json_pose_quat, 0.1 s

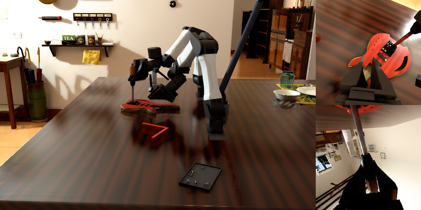R 463 -33 913, 70 71 -13, -71 70 -1, 27. L 360 32 841, 70 21 -68, 26 -97 -3, 24. Camera 263 1599 1262, 4 -96 -28, -100 -4 1
{"right": {"position": [0.463, -0.033, 0.913], "rotation": [0.611, -0.292, 0.691, 0.252], "gripper": 0.027}, "left": {"position": [0.360, 0.032, 0.841], "rotation": [0.066, -0.909, -0.112, -0.396], "gripper": 0.024}}

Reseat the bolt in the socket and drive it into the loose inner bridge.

{"right": {"rotation": [0.610, -0.292, 0.692, 0.253], "gripper": 0.017}, "left": {"rotation": [0.066, -0.909, -0.113, -0.395]}}
